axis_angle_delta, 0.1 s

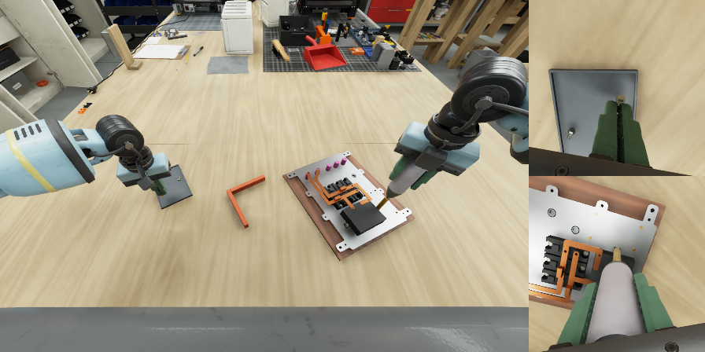R 463 -317 173, 0 0 -100, -58 -81 0, 36. L 520 306 41, 0 0 -100, -32 95 0, 3. Base. Head 0 52. Camera 195 0 528, 61 0 -79, 0 -100 0

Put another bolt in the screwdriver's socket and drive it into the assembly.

right position: 0.0 0.0 1.3; rotation: -0.28 -0.95 -0.11 0.1; gripper: 2.0
left position: 0.2 -1.9 1.6; rotation: -0.73 0.49 0.49 6.2; gripper: 0.0
base: 0.0 0.0 0.0
